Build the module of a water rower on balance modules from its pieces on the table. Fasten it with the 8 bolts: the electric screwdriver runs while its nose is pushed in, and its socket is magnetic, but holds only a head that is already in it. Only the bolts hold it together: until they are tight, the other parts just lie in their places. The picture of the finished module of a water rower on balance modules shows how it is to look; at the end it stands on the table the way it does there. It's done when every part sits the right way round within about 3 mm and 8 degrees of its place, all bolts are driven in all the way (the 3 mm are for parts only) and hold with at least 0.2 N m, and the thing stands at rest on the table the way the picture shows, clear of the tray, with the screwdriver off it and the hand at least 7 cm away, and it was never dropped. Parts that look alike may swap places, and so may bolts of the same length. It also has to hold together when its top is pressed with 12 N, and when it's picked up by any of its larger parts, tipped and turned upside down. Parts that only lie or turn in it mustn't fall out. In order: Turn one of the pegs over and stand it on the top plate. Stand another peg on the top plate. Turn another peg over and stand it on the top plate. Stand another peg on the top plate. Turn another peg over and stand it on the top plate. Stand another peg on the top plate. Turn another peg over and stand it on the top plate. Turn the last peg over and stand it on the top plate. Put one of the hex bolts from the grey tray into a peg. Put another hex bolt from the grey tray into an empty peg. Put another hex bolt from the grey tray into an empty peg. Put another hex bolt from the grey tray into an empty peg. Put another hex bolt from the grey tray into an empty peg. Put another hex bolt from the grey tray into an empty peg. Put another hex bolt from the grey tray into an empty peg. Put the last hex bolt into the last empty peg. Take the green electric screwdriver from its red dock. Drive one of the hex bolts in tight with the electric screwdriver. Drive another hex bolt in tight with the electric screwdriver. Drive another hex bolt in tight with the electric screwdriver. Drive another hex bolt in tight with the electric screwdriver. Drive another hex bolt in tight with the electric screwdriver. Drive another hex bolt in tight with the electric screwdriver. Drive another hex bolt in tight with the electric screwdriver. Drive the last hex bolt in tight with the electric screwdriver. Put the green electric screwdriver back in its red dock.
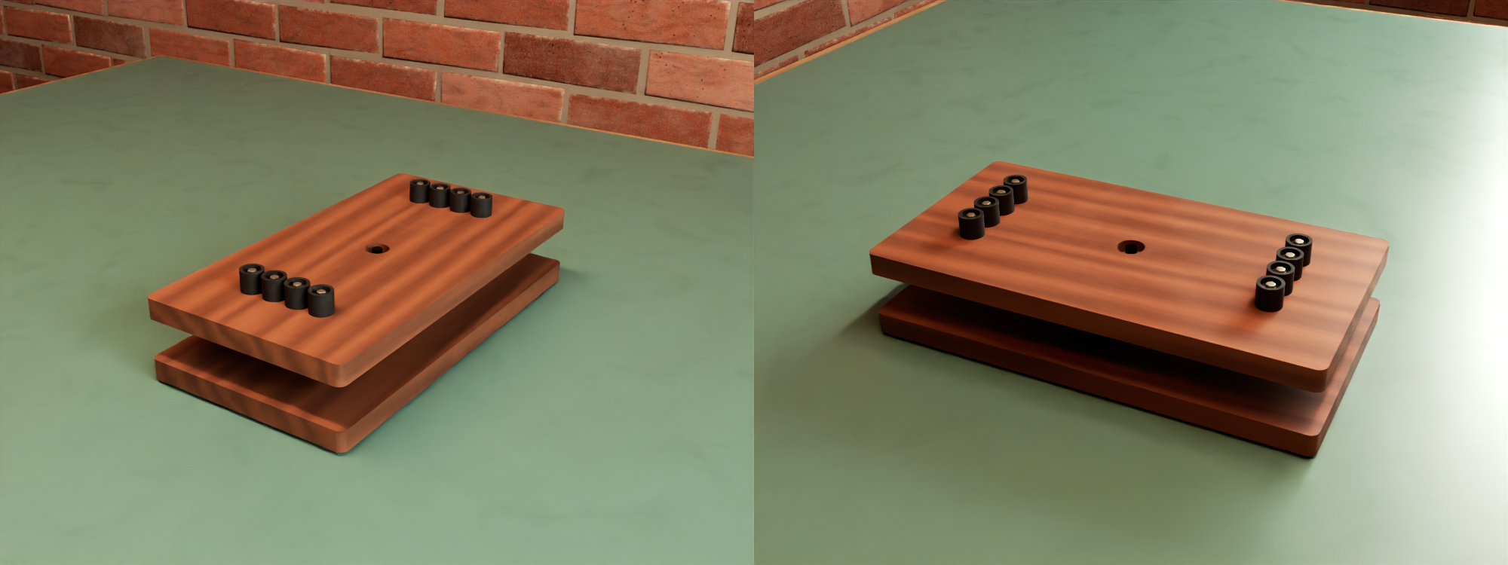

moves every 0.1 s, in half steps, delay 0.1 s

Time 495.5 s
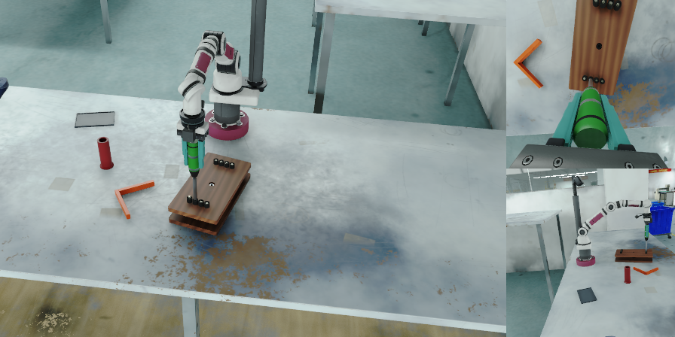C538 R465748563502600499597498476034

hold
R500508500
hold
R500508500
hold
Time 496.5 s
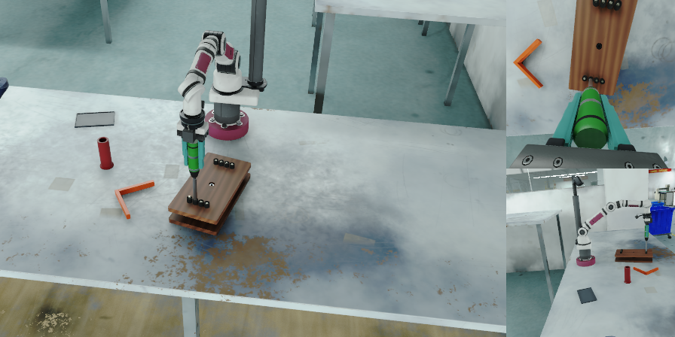C538 R464748563502600499597497475034

R500508500
hold
hold
hold
R500508500
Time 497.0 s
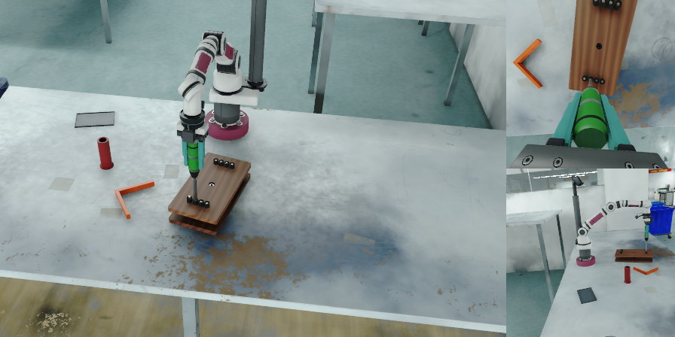C538 R464748563502600499597497475034

hold
hold
R500508500
hold
hold
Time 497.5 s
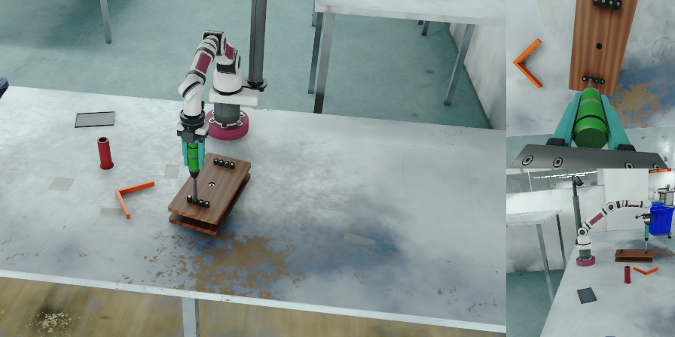C538 R465749563502600499597497475034

hold
R500508500
hold
hold
R500508500
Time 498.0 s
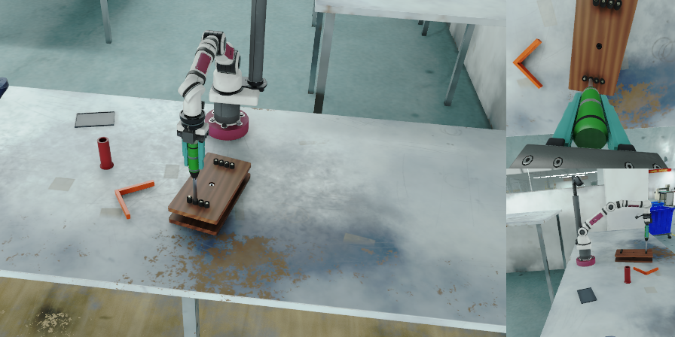C538 R465749563502600499597498475034

hold
hold
R500508500
hold
hold
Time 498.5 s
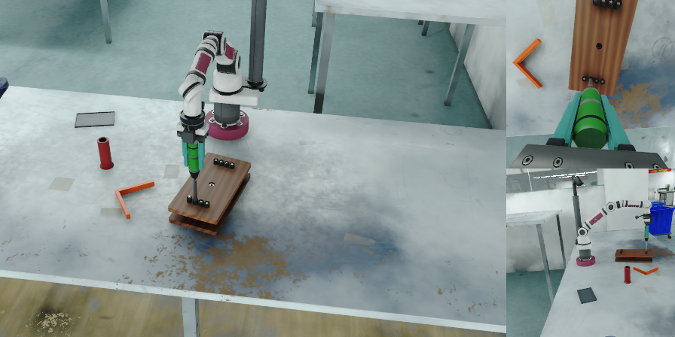C538 R465749563502600499597498475034

R500508500
hold
hold
R500508500
hold
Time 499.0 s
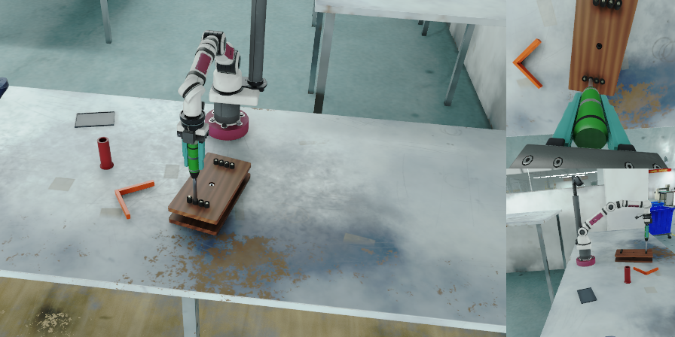C538 R465749563502600499597498475034

hold
R500508500
hold
hold
R500508500
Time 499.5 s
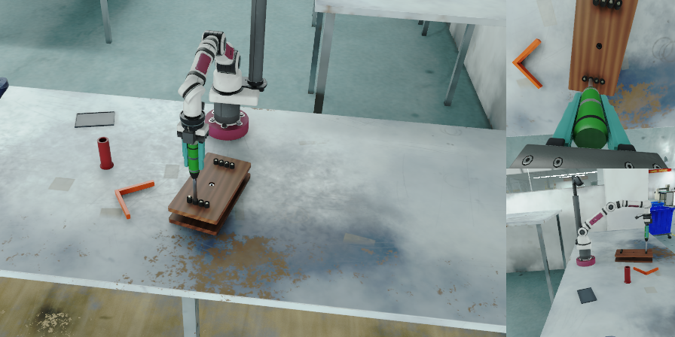C538 R465749563502600499597498475034

hold
hold
hold
hold
R498508500
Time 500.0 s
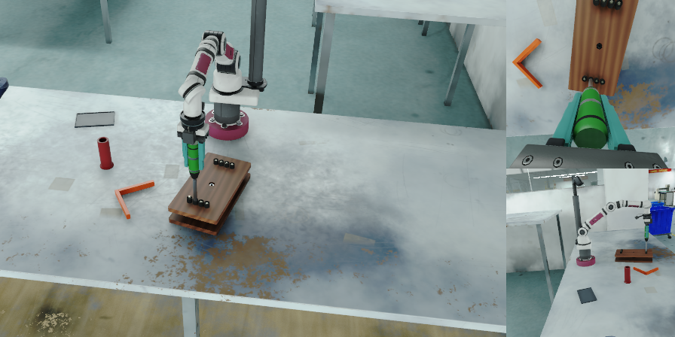C538 R465749563502600499597498476034

hold
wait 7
R500506500
R500504500
R500500500
R500496500
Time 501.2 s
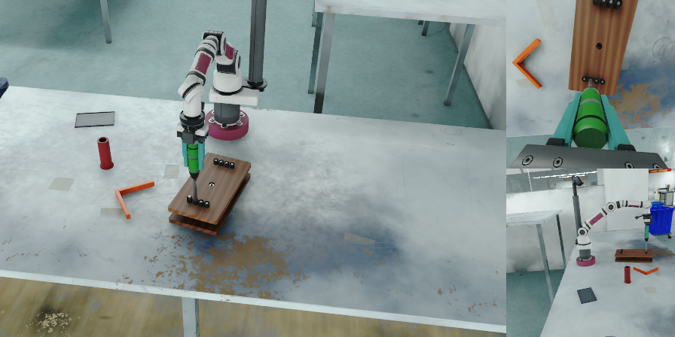C538 R464749563502600499597497475034

R500492500
R498484500
R498478500
R498480500
R500484500
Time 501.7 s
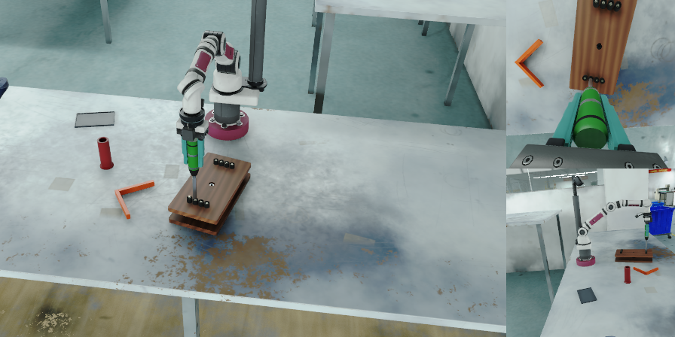C538 R464746563502600499597498475034

R500488500
R500492500
hold
hold
hold
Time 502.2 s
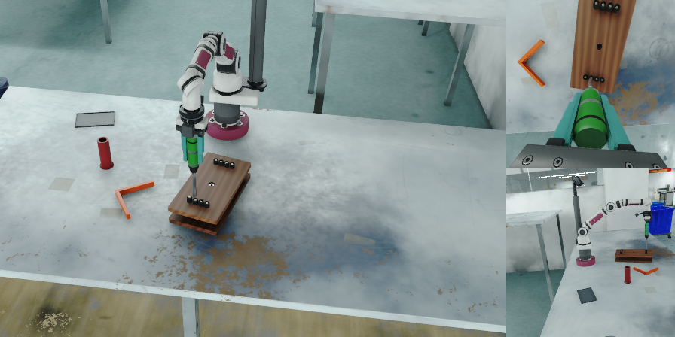C538 R464744563502600499597498475034

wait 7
R496500502
R494500504
R488502506
R486502507
R486504507
R488506508
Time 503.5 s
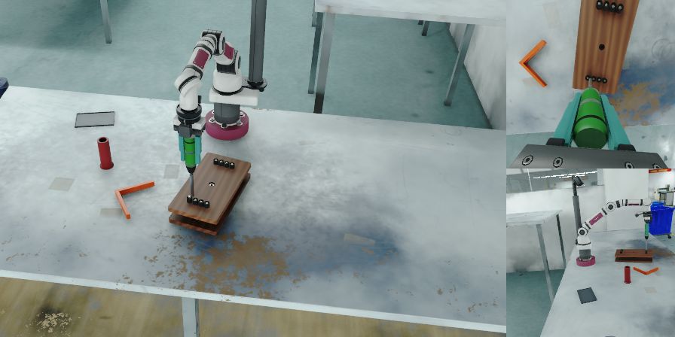C538 R462745564502600499597498475034

R490506506
R496504504
R498504500
hold
R500500500
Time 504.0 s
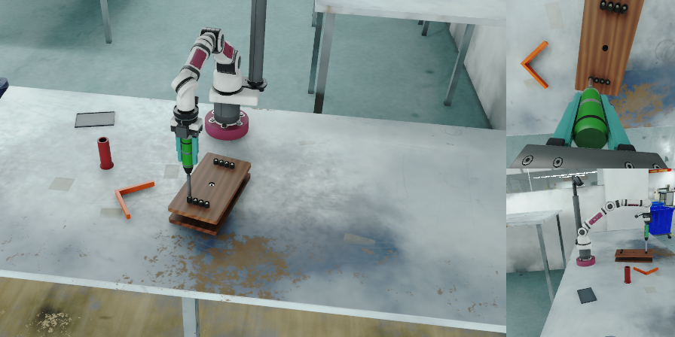C538 R460747565502600499597498476034

hold
R500502498
R498502498
R498502496
hold
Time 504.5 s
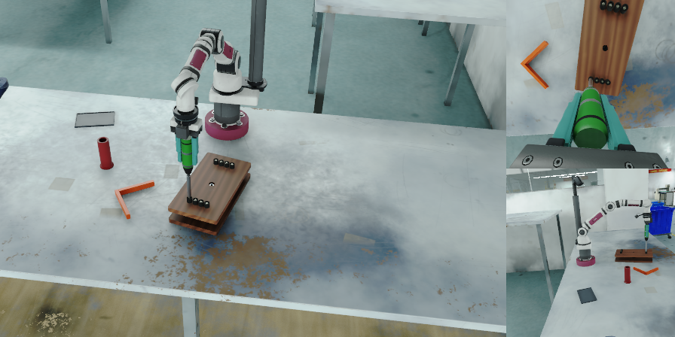C538 R460747565502600499597498475034

R500502496
R504500498
hold
R502498500
R502498502
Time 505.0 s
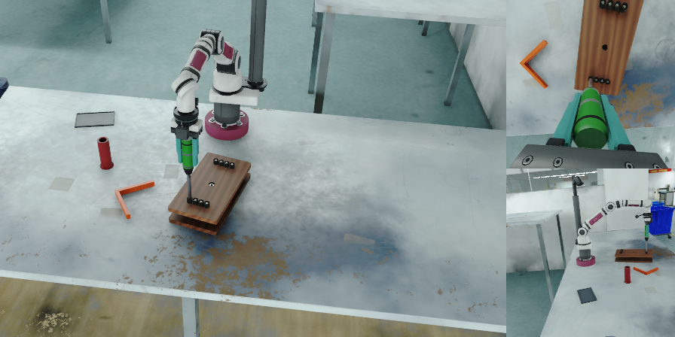C538 R460747564502600499597498475034

R500498504
hold
R498498502
R498498500
hold
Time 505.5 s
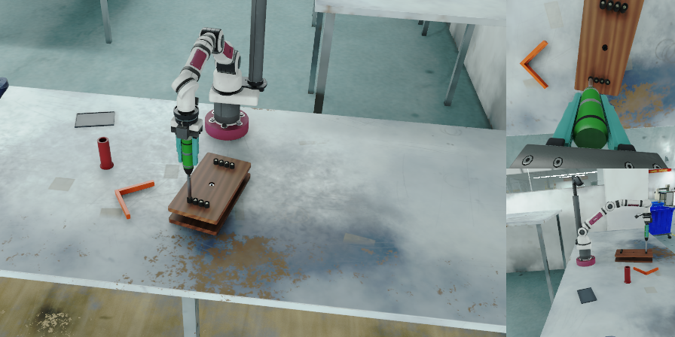C538 R460747565502600499597498475034

hold
R500498498
hold
hold
hold
